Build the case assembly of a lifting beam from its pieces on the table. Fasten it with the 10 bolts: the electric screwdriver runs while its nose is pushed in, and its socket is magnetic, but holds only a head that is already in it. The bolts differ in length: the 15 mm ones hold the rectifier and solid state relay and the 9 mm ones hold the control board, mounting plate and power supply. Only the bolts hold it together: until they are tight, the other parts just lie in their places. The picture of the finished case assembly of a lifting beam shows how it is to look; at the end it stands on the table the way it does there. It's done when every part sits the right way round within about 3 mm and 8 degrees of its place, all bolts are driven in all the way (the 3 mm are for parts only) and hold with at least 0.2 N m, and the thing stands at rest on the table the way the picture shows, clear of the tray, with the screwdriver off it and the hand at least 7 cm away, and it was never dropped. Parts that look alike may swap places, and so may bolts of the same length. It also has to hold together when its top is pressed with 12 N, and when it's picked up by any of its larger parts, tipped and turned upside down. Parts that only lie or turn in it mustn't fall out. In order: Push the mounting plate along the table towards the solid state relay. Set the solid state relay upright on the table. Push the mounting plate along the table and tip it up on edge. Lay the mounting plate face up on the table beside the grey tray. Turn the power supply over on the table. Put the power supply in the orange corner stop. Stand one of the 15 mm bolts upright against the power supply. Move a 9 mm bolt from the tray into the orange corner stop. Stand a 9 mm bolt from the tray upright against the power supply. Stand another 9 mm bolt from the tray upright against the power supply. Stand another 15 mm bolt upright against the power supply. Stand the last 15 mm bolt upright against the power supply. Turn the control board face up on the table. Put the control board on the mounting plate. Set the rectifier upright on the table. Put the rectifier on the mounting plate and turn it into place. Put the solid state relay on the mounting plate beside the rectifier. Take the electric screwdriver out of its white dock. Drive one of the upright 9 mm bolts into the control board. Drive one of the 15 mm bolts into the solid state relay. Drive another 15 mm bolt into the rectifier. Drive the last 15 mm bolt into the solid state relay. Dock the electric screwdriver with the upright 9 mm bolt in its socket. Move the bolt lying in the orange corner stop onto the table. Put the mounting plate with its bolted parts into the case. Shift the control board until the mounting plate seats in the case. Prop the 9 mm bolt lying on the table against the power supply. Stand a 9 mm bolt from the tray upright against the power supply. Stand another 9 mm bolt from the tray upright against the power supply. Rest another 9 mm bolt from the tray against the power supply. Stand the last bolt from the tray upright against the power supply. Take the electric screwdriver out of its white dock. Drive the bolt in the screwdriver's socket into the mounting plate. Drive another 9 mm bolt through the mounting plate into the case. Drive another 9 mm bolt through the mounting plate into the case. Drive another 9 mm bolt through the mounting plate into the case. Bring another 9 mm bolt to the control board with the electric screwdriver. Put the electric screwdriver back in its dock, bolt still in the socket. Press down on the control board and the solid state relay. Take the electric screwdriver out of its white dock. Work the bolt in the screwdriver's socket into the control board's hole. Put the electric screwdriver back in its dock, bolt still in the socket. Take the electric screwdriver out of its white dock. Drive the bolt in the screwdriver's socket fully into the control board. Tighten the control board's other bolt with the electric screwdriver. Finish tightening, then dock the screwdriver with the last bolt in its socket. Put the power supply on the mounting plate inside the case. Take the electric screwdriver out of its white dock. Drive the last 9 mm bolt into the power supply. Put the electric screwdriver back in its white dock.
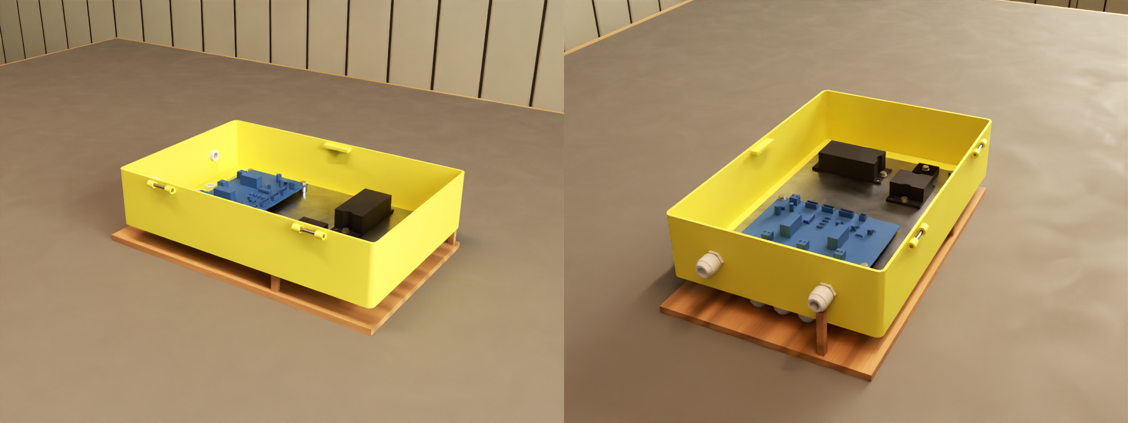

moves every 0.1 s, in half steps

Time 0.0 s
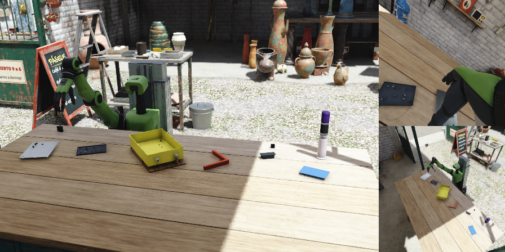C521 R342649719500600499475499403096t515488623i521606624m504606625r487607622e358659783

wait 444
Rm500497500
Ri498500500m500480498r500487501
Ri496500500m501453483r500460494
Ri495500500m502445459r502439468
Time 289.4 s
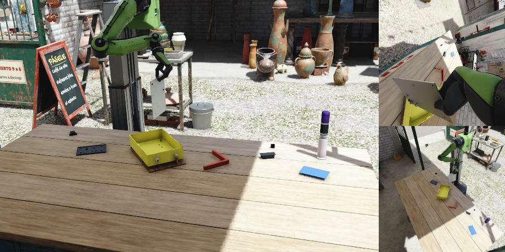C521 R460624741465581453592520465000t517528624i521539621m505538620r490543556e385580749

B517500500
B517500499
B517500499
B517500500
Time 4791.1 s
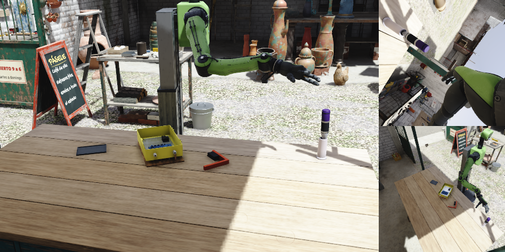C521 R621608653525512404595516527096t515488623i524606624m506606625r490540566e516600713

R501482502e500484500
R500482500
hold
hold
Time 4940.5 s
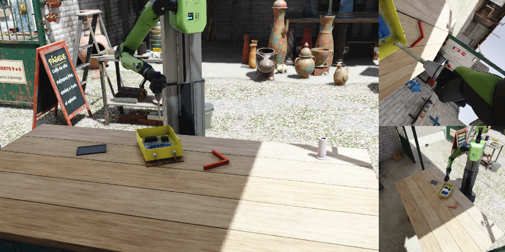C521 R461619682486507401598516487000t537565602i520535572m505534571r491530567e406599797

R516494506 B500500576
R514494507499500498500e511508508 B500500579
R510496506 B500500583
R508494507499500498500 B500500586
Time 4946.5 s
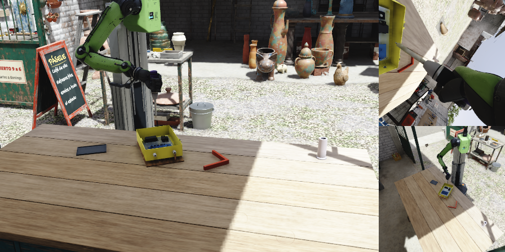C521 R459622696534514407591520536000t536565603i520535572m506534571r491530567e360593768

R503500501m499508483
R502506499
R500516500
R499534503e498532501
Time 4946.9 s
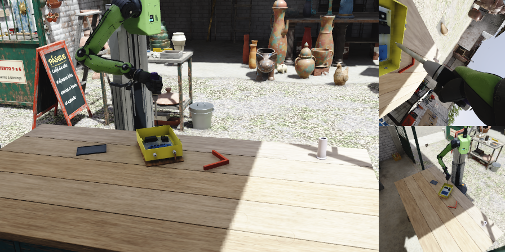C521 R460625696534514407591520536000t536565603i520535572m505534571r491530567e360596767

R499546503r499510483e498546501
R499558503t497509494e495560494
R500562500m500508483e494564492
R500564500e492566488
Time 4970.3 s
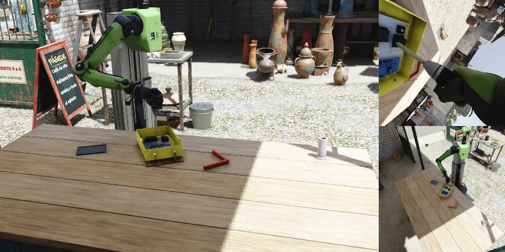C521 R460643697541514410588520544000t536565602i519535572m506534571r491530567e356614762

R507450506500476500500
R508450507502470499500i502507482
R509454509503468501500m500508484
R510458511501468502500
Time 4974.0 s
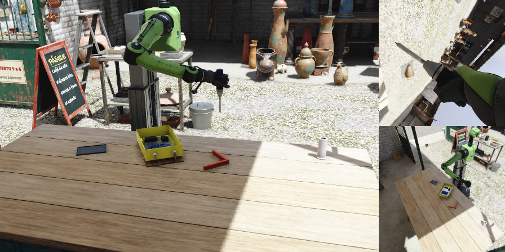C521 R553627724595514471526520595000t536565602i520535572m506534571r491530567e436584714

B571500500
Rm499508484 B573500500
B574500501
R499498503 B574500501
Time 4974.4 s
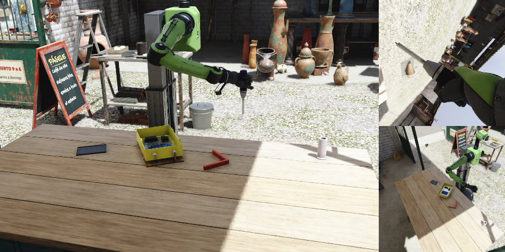C521 R583627716595514472525520595000t536565602i520535572m505534571r491530567e465584707

Rr498510484 B573500501
B571500500
Rm500508484 B568500500
Ri501507481 B564500500
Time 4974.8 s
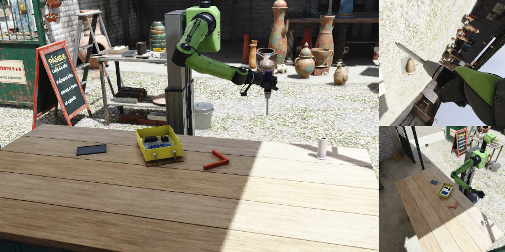C521 R612627708595514472525520595000t536565602i520535572m505534571r491530567e493584699

B559500500
B552500500
Rr499510484 B546500500
B539500501
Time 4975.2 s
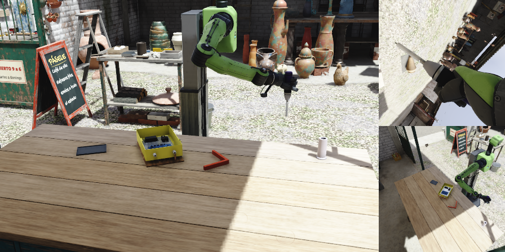C521 R633627702595514472525520595000t536565602i519535572m505534571r491530567e515584693

B530500500
B521500500
Rr500510484 B512500500
B505500499
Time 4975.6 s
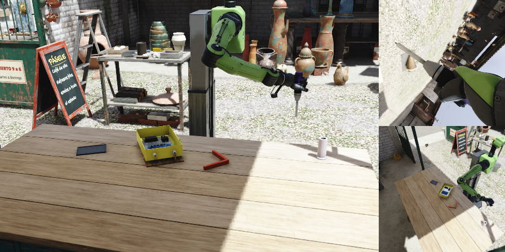C521 R643627700595514472525520595000t536565602i519535572m505534571r491530567e525584690

R496498500m501508484 B500500494
R495502494501502502500 B499500487
R495508485501504502500 B500500478
R494512478501506502500 B500500470
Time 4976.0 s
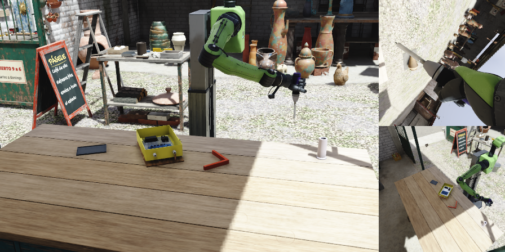C521 R638628695593514467529520594000t536565602i519535572m506534571r491530567e520584691

R495514476i502507482m500508484 B500500462
R492512477501504502500 B500500455
R490512478501504502500 B500500448
R490510478501504502500r499510483 B500500442
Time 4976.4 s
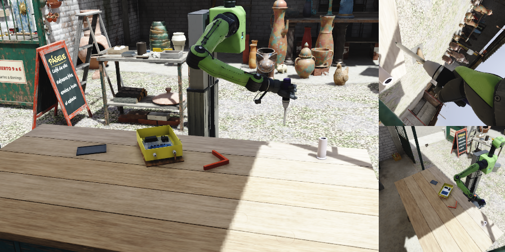C521 R621631679587515453544519588000t536565602i520535572m506534571r491530567e505586696

R489512481499504503500 B500500436
R489512481501504502500 B500500431
R488510484501504502500 B500500426
R489508485 B500500422
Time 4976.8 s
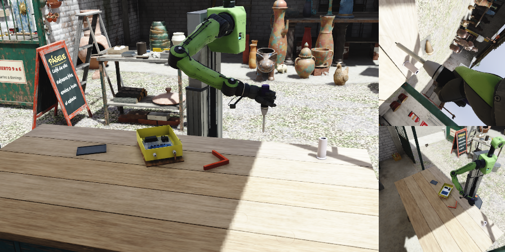C521 R590634663575515435562519576000t536565602i520535572m506534571r491530567e482587707

R488508488501502502500 B500500419
R489508490 B500500416
R490506494501502502500 B500500413
R491504495 B500500412
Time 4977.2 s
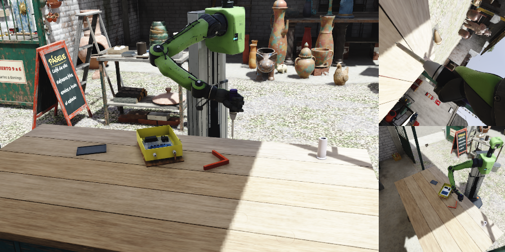C521 R550636654556515419579520558000t536565602i520535572m506534571r491530567e458588725

R495502498503502501500m499508484r498510484 B500500412
B500500413
B500500413
R503496501501500502500r499510484 B500500415
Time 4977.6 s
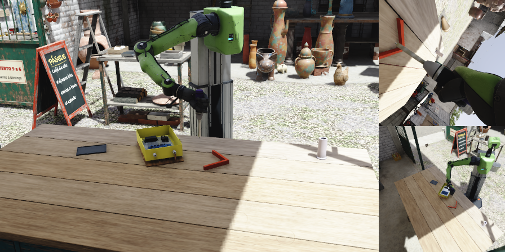C521 R509636657533516407591519536000t536565602i520535572m505534571r491530567e438588749

R505496502m500508484 B500500418
R511494504 B500500422
R515492504 B500500426
R517490503500498500500 B500500430
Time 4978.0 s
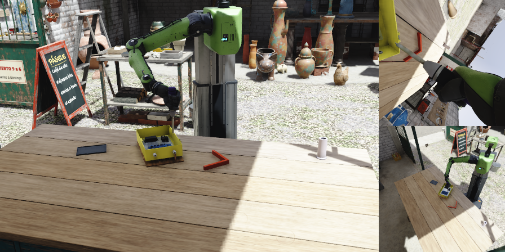C521 R475635669512516402597519515000t536566602i520535572m505534571r491530567e426588774

R519488502 B500500436
R521488501501498502500 B500500442
R522486500501496502500 B500500449
R525486501 B500500456
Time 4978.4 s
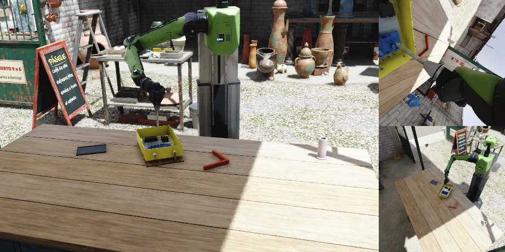C521 R455633683496515401598520499000t536566602i520535572m505534571r491530567e421587794

R527486501502496499500m501508484 B500500463
R524484500502496499500r500510484 B500500470
R526484499500496500500 B500500478
R526484499500496500500t498508495 B500500486
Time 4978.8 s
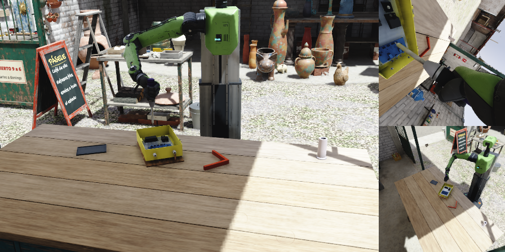C521 R449630691490515402598520493000t536566602i520536572m506534571r491530567e419586805

R529484500500494500500
R527484501r499510484
R522486500502496499500
R513490500502496499500
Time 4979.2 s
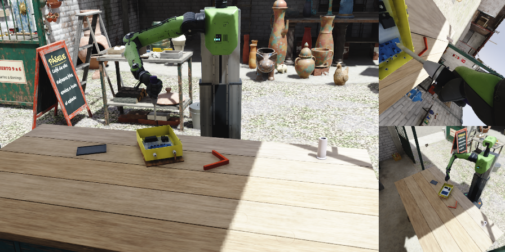C521 R453627692492514401598520495000t537566602i520535572m506534571r491530567e418584806

Rm500508485
R503498501
Rt497507496
hold
hold
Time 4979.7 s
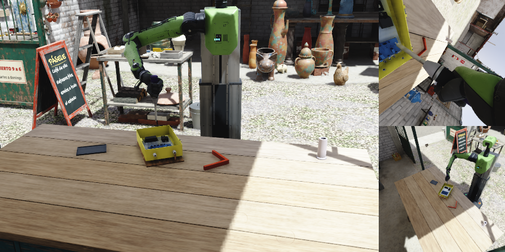C521 R454627692493514401598519496000t537565602i520535572m505534571r491530567e418584805

hold
Rm499508485
hold
R501504502
R503512501
R502520499
R502516499
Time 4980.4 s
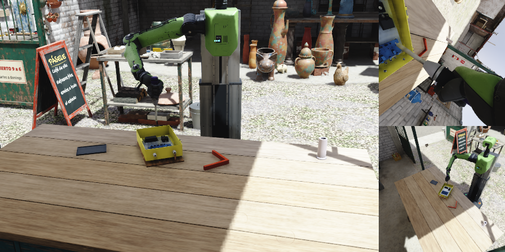C521 R454630692493514401598519496000t537565602i520535572m505534571r491530567e418586805

hold
Rm500508485
Rr498510484
hold
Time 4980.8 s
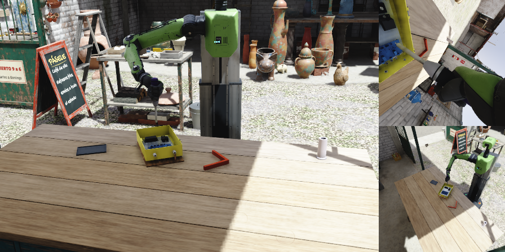C521 R454630692493514401598519496000t537565602i520535572m505534571r491530567e418587805

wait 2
R500498500t497507496
Rr499510484
Rm501508485
R505492497497498499500
R509486496495496498500
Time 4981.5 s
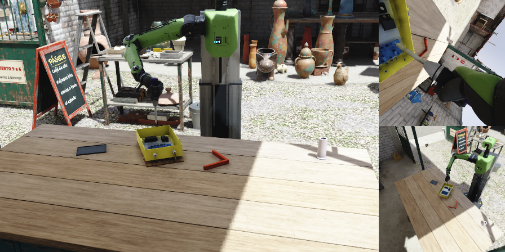C521 R454630692494513401598519496000t536565602i520535572m506534571r491530567e418588805

R508488498497496499500
hold
hold
Rm500508485
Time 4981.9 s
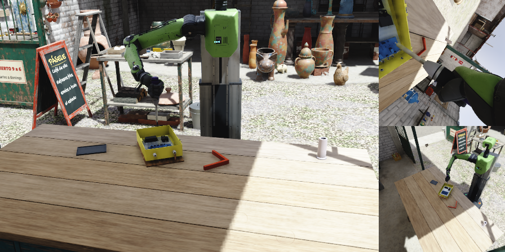C521 R455629692495512401598519498000t536565602i520535572m506534571r491530567e418588805

Rr500510485
Ri501507481
R500500500
R496508502500504500500
R490524502502512499500t497506496
R484544508501522497500
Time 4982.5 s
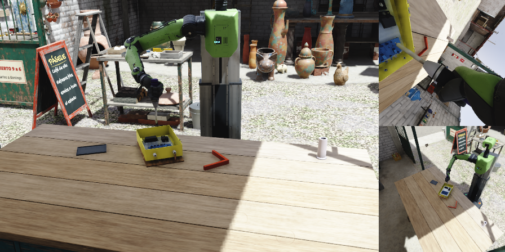C521 R453632692490512401598518492000t536565602i519535572m506534571r491530567e419591807

R480558514504528498500r499510484
R480566518505530497500
R485564520508528498500
R491554518508522498500i502507482
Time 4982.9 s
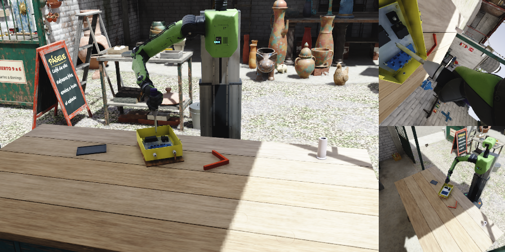C521 R448645696470514406595518473000t536565602i519535572m506534571r491530567e426605814

R497530512506514499500
R501512506m499508485
R501500502
hold
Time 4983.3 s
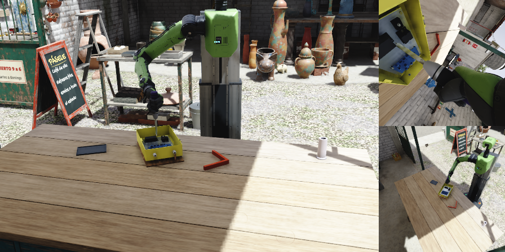C521 R448648697466515407593518469000t536565602i520535572m505534571r491530567e430609816

Rm500508485
hold
hold
R503498501
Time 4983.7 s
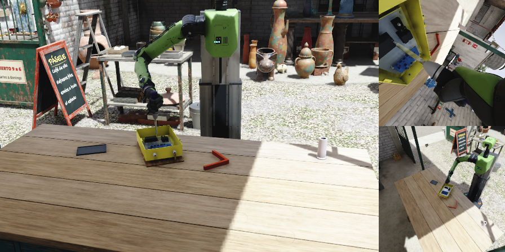C521 R448648697466516407593518469000t536565602i520535572m505534571r491530567e429609816

Rt498506497
hold
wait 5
Rr498510484
hold
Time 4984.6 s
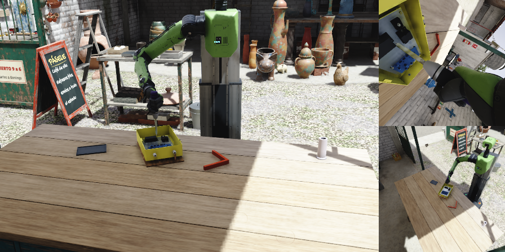C521 R448648697466516407593518469000t536565602i520535572m506534571r491530567e429609816

Rm501508485
Rt497507496
hold
Rr499510484
Rm500508485
hold
Rt498507495
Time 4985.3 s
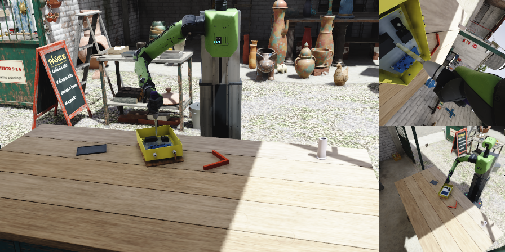C521 R448648697466516407593518469000t536565602i520535572m506534571r491530567e429609816

hold
hold
Rr500510484
hold
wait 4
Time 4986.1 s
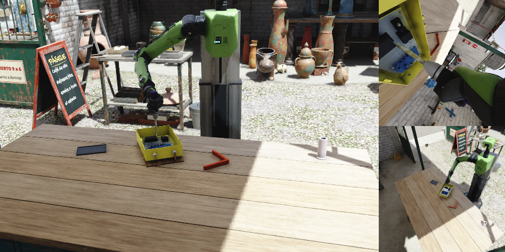C521 R448648697466516407593518469000t537566601i520535572m506534571r491530567e429609816

Rt497506497r499510484
hold
hold
hold
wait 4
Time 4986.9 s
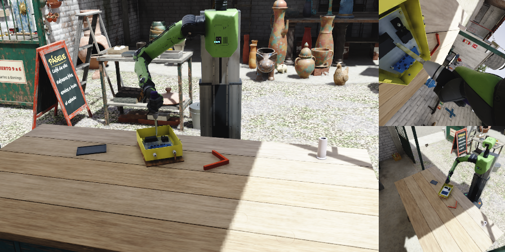C521 R448648697466516407593518469000t536565602i520535572m506534571r491530567e429609816

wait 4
Rm499508485
hold
hold
Rm500508485
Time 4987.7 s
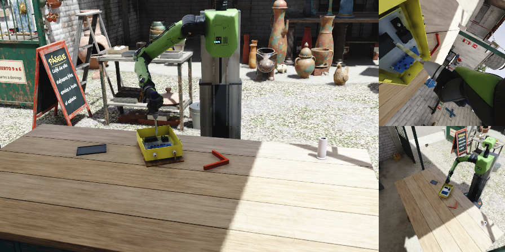C521 R448648697466516407593518469000t536565602i520535572m505534571r491530567e429609816

hold
Rr498510484
hold
hold
hold
Rr499510484
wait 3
Rt498507496
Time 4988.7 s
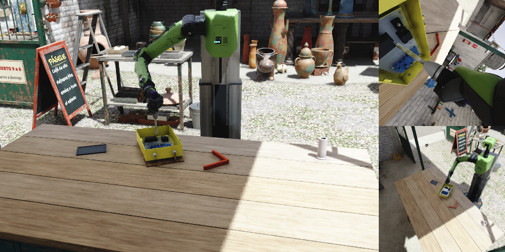C521 R448648697466516407593518469000t536565602i520535572m505534571r491530567e429609816

hold
hold
Rm501508485r500510484
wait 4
Rm500508485
hold
Rr499510484
hold
hold
